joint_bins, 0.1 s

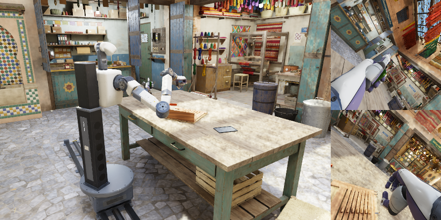R joints 3 60 32 130 46 -83 30, 480 -460 260, 41 -11 -91, 88 -23 42, 1, tips 17 35 106, 18 59 108, 6 43 74, -10 40 66, -21 39 60. L joints 68 11 -87 54 137 66 24, 824 86 201, 89 -40 24, -36 -91 -18, 0, tips 67 -94 79, 21 -44 86, 5 -35 77, -11 -31 72, -28 -43 76. Torso joints 589. Base. Camera -1142 -1385 609, 80 54 -28, 56 -83 -1

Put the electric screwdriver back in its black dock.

128 128 128 128 128 128 128 3 128 128 128 128 128 128 128 128 128 128 128 128 128 128 128 128 127 128 127 128 128 128 0 128 128 128 128 128 128 128 128 128 128 128 128 128 128 128 128 128 128 128
